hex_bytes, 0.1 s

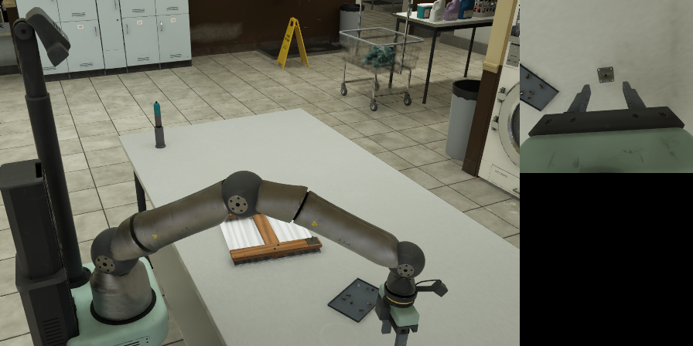R 304 852 844, 0 100 0, 16 0 -99, 60. Base. Camera 919, 0 45 89, 100 0 0

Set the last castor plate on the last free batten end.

8008008078008007F2753800800800
